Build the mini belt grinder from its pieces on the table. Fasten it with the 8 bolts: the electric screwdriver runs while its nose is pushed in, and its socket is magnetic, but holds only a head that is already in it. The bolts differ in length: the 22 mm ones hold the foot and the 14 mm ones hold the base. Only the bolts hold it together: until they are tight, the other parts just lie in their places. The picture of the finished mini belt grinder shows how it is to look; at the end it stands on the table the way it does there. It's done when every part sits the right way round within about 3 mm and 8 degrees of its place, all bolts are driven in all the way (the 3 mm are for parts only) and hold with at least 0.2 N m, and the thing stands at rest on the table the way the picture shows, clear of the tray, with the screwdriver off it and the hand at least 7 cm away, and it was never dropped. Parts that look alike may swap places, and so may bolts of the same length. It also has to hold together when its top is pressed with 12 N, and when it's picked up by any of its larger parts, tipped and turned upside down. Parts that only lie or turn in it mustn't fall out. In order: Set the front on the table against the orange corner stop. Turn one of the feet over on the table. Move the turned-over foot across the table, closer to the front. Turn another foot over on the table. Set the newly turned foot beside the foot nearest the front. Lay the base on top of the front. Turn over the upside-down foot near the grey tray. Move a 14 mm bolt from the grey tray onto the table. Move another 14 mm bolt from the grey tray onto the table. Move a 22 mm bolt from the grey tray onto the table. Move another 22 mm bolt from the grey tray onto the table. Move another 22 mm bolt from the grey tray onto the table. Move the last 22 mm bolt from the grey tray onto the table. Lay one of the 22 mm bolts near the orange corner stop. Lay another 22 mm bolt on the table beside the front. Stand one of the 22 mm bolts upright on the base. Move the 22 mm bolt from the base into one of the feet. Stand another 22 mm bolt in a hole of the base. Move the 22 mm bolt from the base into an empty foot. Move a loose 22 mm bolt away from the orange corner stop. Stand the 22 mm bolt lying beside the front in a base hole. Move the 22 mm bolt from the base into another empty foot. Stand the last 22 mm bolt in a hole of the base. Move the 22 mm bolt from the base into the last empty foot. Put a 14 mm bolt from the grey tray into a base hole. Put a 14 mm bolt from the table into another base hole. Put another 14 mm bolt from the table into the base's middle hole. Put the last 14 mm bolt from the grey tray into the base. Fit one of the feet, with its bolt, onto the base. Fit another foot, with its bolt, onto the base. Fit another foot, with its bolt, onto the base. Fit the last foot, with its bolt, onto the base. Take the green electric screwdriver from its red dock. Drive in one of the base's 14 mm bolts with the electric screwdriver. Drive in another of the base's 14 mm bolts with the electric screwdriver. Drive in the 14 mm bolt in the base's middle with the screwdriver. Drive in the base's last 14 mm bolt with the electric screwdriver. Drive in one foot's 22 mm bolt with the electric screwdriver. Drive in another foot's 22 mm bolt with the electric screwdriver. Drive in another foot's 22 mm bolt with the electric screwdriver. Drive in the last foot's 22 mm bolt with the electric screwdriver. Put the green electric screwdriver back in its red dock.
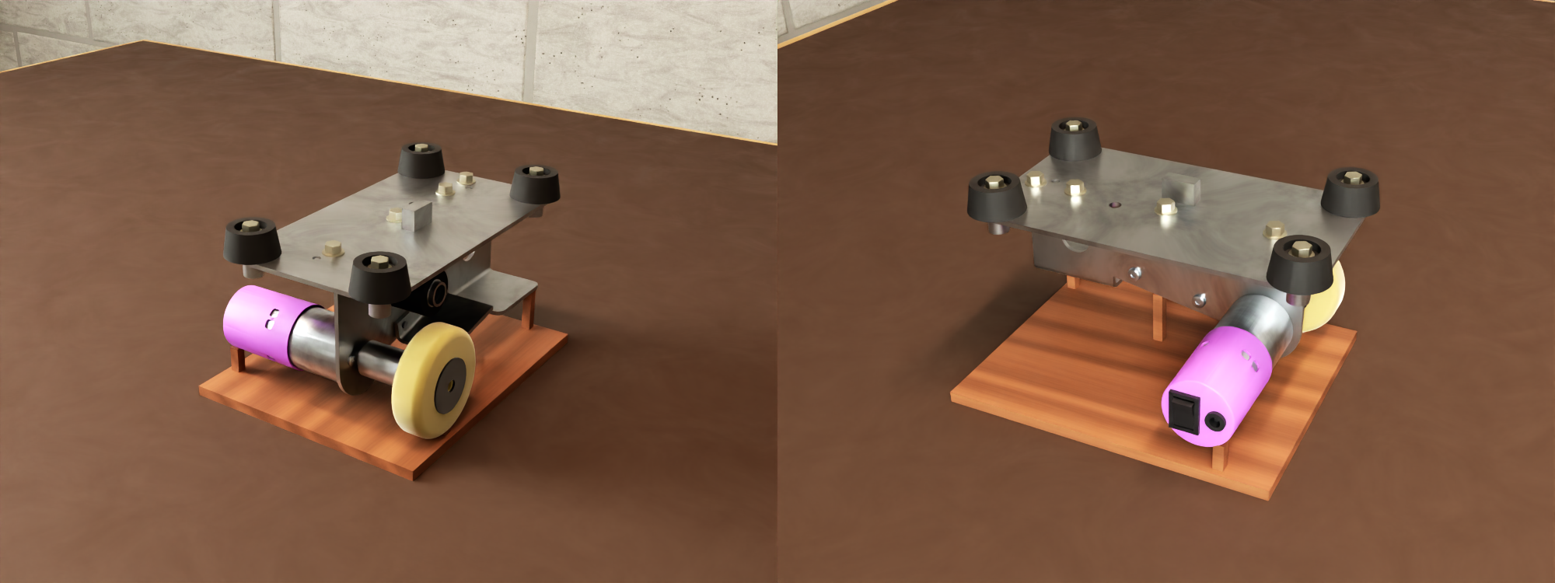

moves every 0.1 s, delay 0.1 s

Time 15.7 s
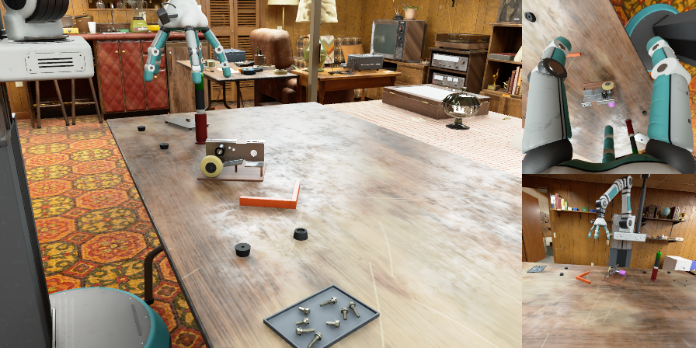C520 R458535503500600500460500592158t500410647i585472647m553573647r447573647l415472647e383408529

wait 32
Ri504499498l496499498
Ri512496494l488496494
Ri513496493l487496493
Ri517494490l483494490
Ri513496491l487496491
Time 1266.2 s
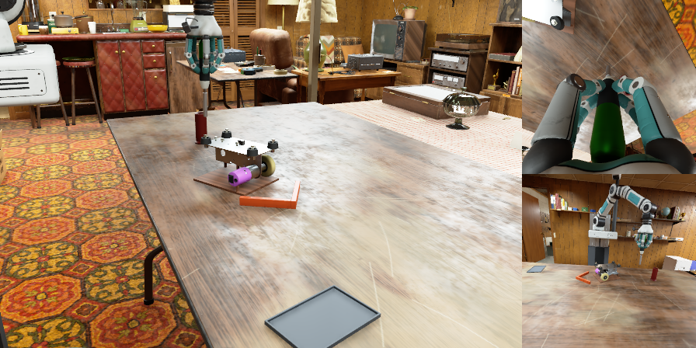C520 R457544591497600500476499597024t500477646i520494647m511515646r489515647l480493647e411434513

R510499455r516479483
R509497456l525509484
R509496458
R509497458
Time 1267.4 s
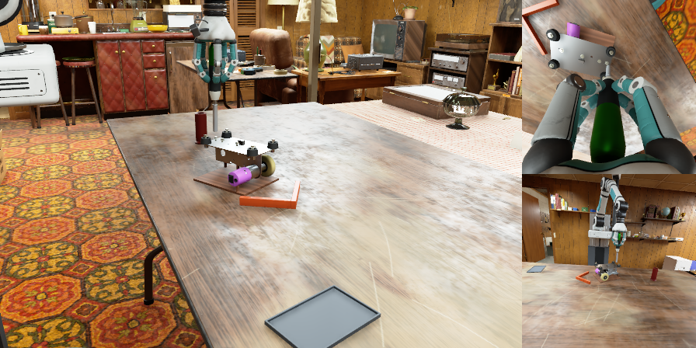C520 R469544548497600500476500597024t500477646i520494647m511515646r489515647l480494647e412420491

Rl525508484
hold
hold
hold
Rm487483488
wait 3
Rl526508484
hold
hold
Rt501516491r515478483
Rt501516491
Rt501516491
R499499498t501516491
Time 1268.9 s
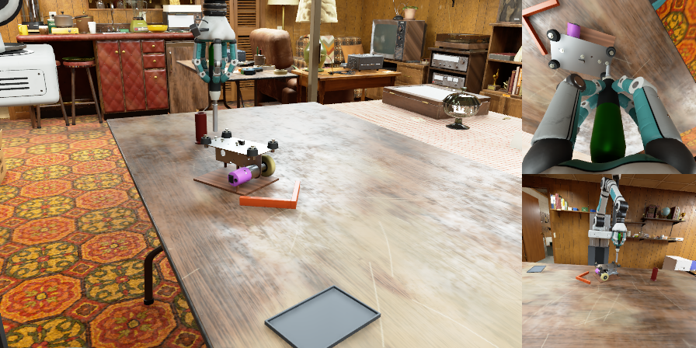C520 R469544549497600499476500597024t500477646i520494647m511515646r489515647l481494647e412420492

R499501496500500499500
R499503495499500499500t501516492
R499504495499500499500t501516492
R499505496t501516491
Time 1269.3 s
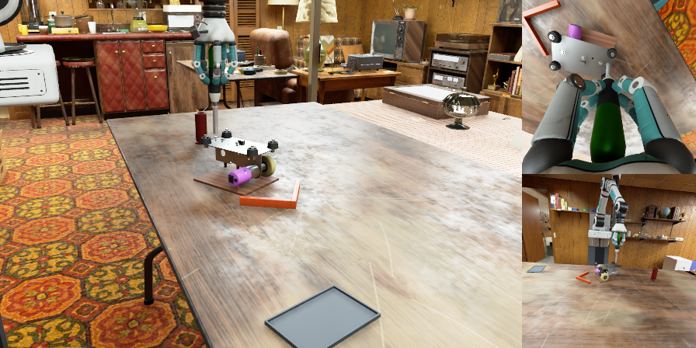C520 R469545547498600499476501597024t500477646i520494647m511515646r489515647l481494647e412420492

R499504497t501516491
Rt501516491i475507484
R500499499t501516491
Rt501516491
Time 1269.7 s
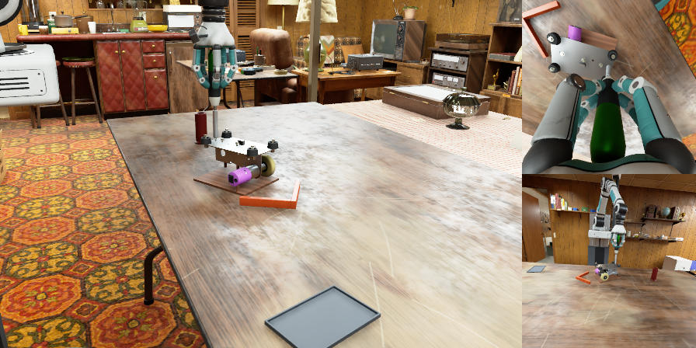C520 R469547547498600498476501597024t500477646i520494647m511515646r489515647l481494647e412421492

Rt501516492
R499498499t501516492
Rt501516492
Rt501516491
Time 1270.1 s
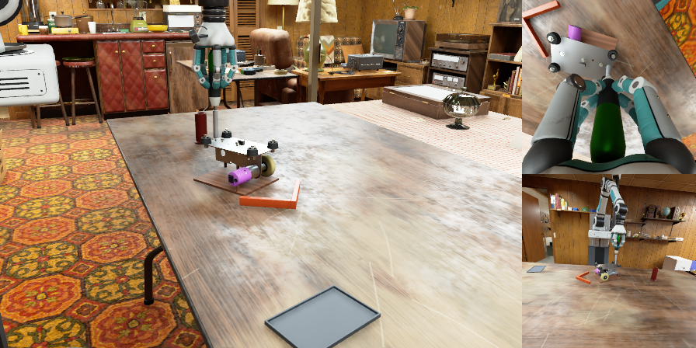C520 R469548547498600498476501597024t500477646i520494647m511515646r489515647l481494647e413421492

R500499498t501516491
R500500498t501516491
R499500499t501516491
R499500499t501516491
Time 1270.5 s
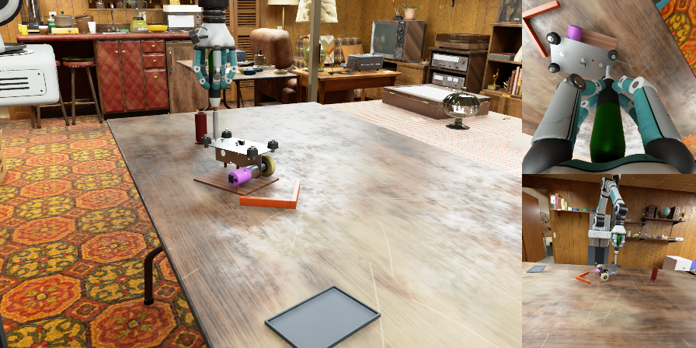C520 R469548547498600498476501597024t500477646i520494647m511515646r489515647l481494647e413421492

Rt501516491
R499500499t501516491
R499500499t501516491
Rt501516491m488484488
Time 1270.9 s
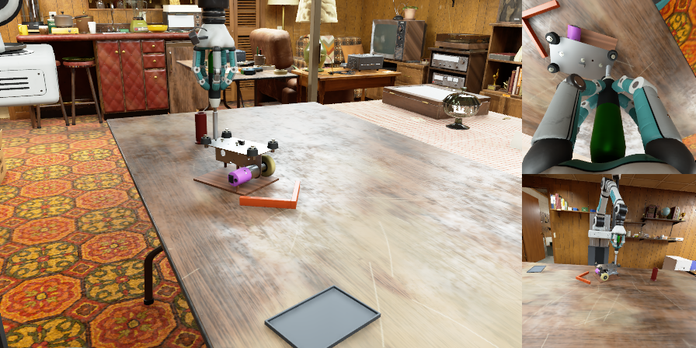C520 R468549547498600498476501597024t500477646i520494647m511515646r489515647l481494647e413421493

R499500499t501516491l526508483
R498500499t501516491
Rt501516491
Rt501516491
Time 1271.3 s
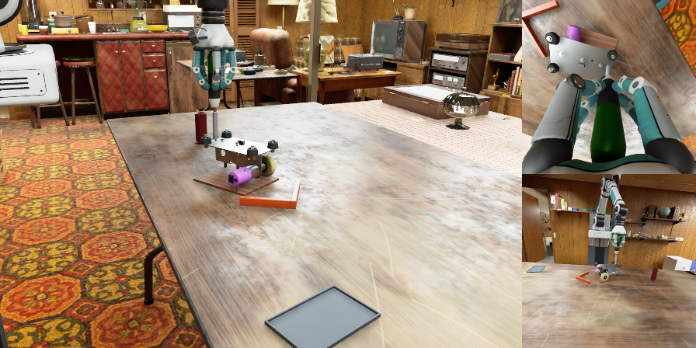C520 R468549547499600498476501597024t500477646i520494647m511515646r489515647l481494647e413421493

R499499499t501516491
Rt501516491
R500499499t501516491
R500499498t501516491
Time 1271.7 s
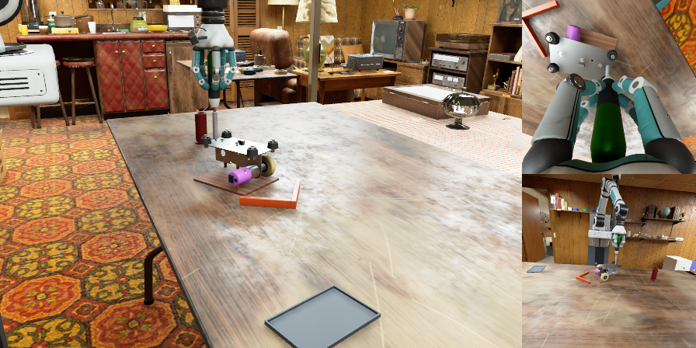C520 R468549547499600498476501597024t500477646i520494647m511515646r489515647l481494647e413421493

Rt501516491
Rt501516491
Rt501516491
Rt501516491
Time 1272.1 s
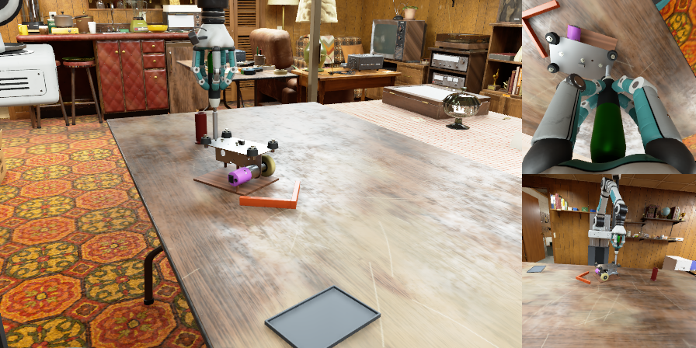C520 R468549547499600498476501597024t500477646i520494647m511515646r489515647l481494647e413421493

R499500499t501516491
R499502499t501516491
R500503499t501516491
R500503499t501516491
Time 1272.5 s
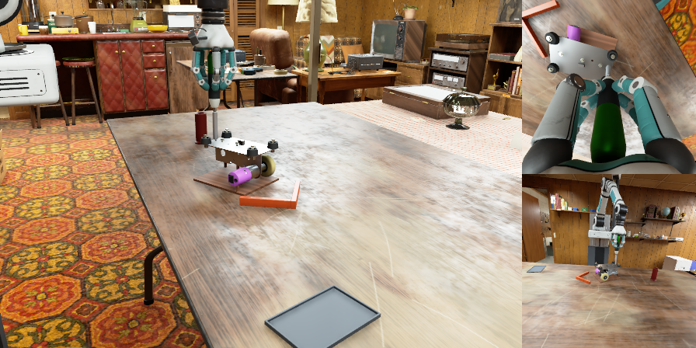C520 R468549547499600498476501597024t500477646i520494647m511515646r489515647l481494647e413421493

R499503499t501516491l526509483
R499504498t501516492m488484489
R499504498t501516492
Rt501516492
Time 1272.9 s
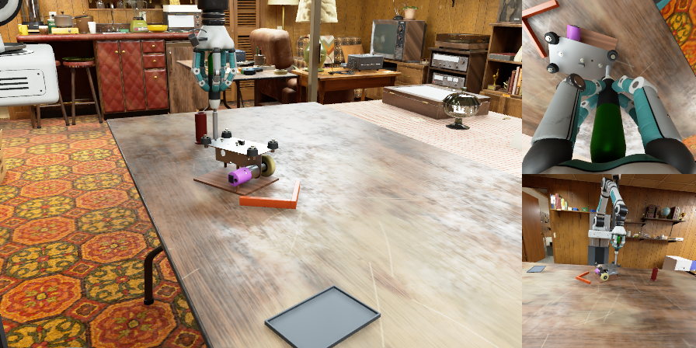C520 R468550547499600498476501597024t500477646i520494647m511515646r489515647l481494647e413422493

R499504499t501516491
Rt501516492l526508483
R499504498t501516492
R499504498t501516492
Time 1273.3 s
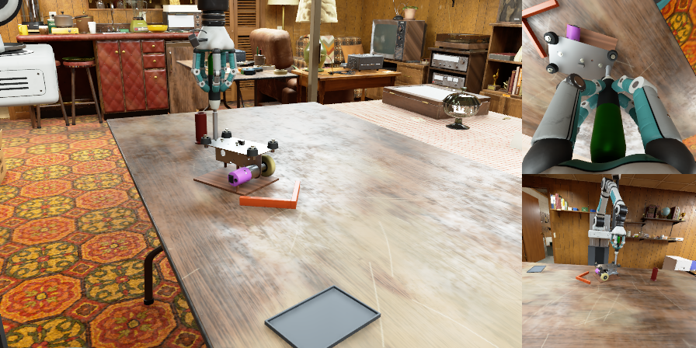C520 R468550547499600498476501597024t500477646i520493647m512515646r490515647l481494647e413422493

R499505498t501516492
Rt501516492
Rt502516492
Rt502516492
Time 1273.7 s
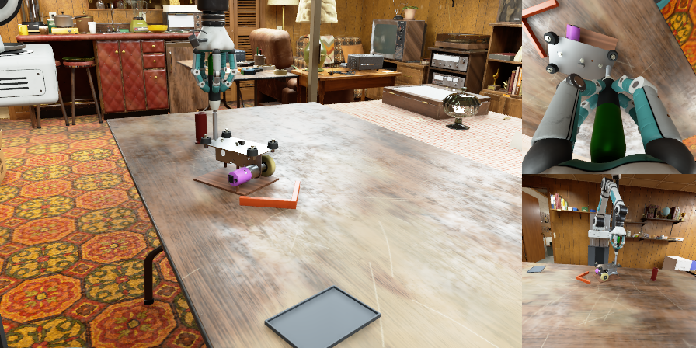C520 R468550547499600498476501597024t500477646i520493647m512515646r490515647l481494647e414422493

Rt502516492
R499505498t502516491
Rt502516491
Rt502516492m487485489
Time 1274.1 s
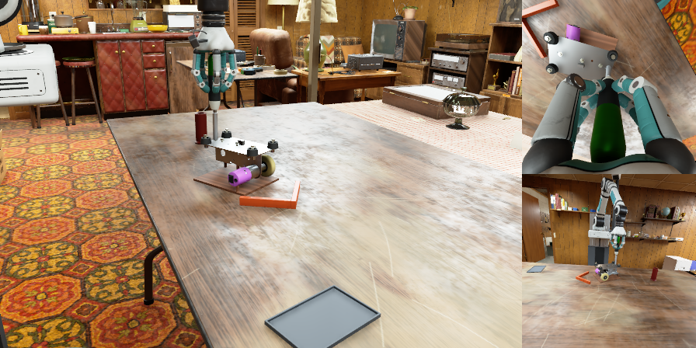C520 R468550547499600498476501597024t500477646i520493647m512515646r490515647l481494647e414422494

Rt502516492i475508485r514478484
R499505499t502516492
Rt502516492
Rt502516491
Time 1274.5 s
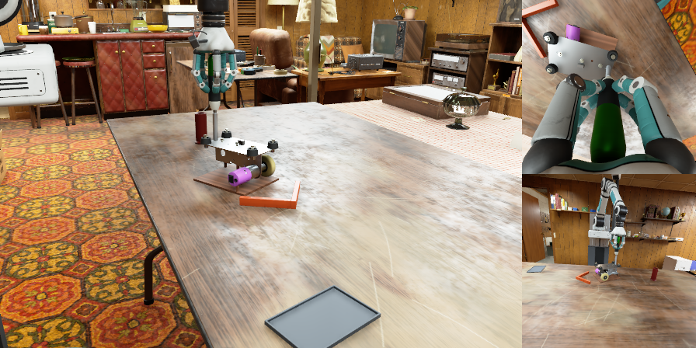C520 R468551547499600498476501597024t500477646i520494647m511515646r489515647l481494647e414422494

Rt502516491
Rt502516491
R499505498t502516492
Rt502516492
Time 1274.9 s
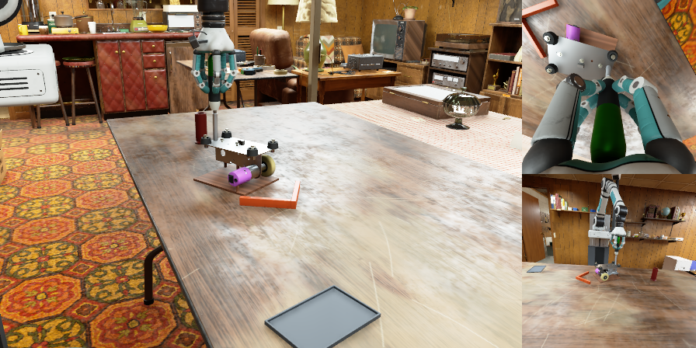C520 R468551547499600498476501597024t500477646i520494647m511515646r489515647l481494647e414422494

Rt502516492
Rt502516492m488484489
Rt502516491
R499505498t502516491
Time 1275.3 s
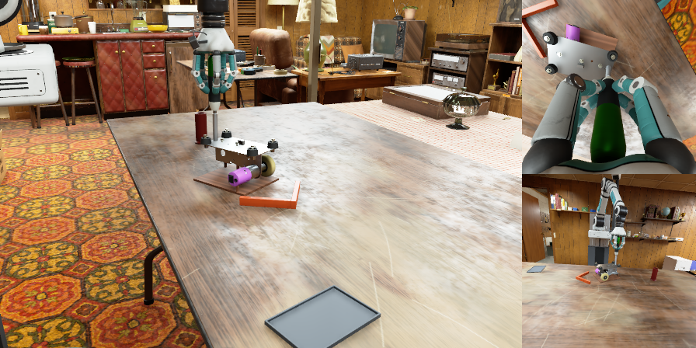C520 R468551547499600498476501597024t500477646i520494647m511515646r489515647l481494647e414422494

Rt502516491i477515484m481489489r508475484l527499484
Rt502516491i481523485m477495490r500472485l527488485
Rt502516491i485527486m474500491r495471486l527481486
R500505499t502516492i485528486r497470485l530482485
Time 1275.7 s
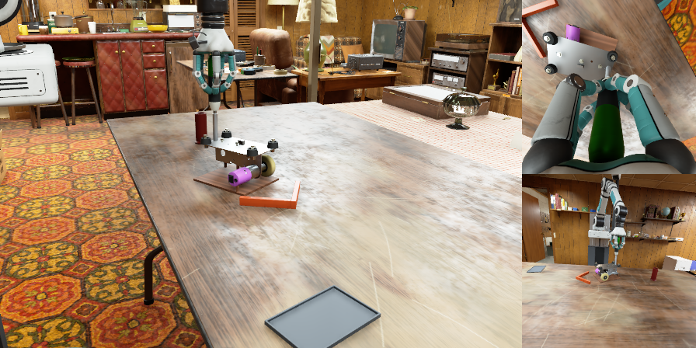C520 R468551547498600498475502597023t500477646i514485645m516509645r497518646l479504645e414422494

Rt502516492m478497491l532485483
R501505498500501499500t502516491m483492490r505472483l533491482
R500505498t502517491i478508485m494485491r516480484l527508483
Rt502516491i480493490m502482493r521486486l517520488
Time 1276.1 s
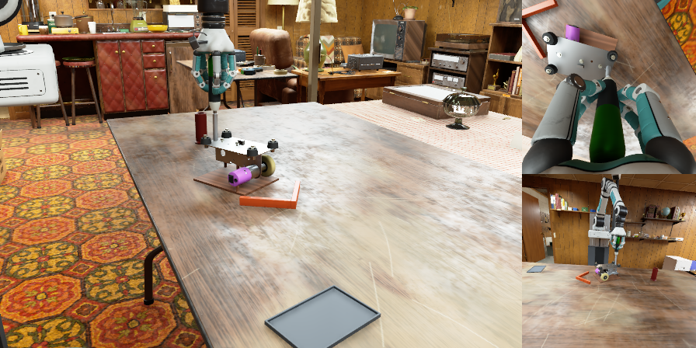C520 R468551547498600498476501597025t500477646i517510643m499519644r481506645l488481644e414422494

Rt502516491i480488491m504481493r522487486l515523488
Rt502517491i478487491m504480493r523487486l515525487
Rt502517490i476487489m502479491r522487485l515526486
Rt502517490i474486488r522486485l515527486
